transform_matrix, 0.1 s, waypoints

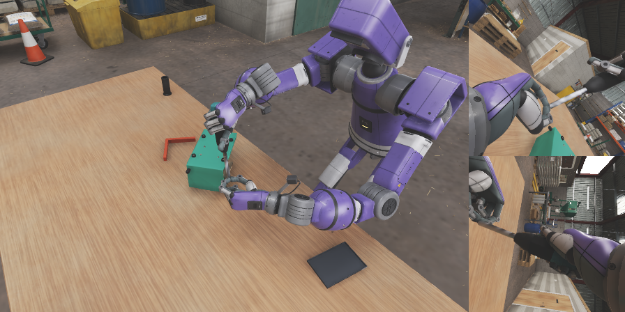R 674 -126 365, 68 -53 -51, 68 71 17, 0, tips 65 96 78, 21 31 78, 5 27 68, -11 24 53. L 640 -58 217, -11 -99 -5, -99 11 0, 0, tips 18 -39 106, 20 -52 108, 7 -45 63, -10 -44 56. Base. Camera 1009 461 845, -46 -61 -65, -79 61 0
right matrix: -0.273 0.683 0.678 0.674 0.459 0.711 -0.532 -0.126 -0.845 0.166 -0.508 0.365; gripper: 0.000; thumb: 0.065 0.096 0.078; index: 0.021 0.031 0.078; middle: 0.005 0.027 0.068; ring: -0.011 0.024 0.053
left matrix: -0.001 -0.994 -0.105 0.640 -0.052 0.105 -0.993 -0.058 0.999 0.004 -0.052 0.217; gripper: 0.000; thumb: 0.018 -0.039 0.106; index: 0.020 -0.052 0.108; middle: 0.007 -0.045 0.063; ring: -0.010 -0.044 0.056
base: 0.000 0.000 0.000

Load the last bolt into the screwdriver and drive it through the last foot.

right matrix: -0.269 0.727 0.632 0.671 0.480 0.670 -0.567 -0.128 -0.835 0.151 -0.529 0.365; thumb: 0.064 0.095 0.080; index: 0.022 0.032 0.071; middle: 0.006 0.028 0.061; ring: -0.011 0.028 0.052
left matrix: -0.001 -0.995 -0.100 0.639 -0.062 0.100 -0.993 -0.058 0.998 0.005 -0.061 0.217; thumb: 0.019 -0.043 0.103; index: 0.020 -0.048 0.105; ring: -0.010 -0.043 0.056
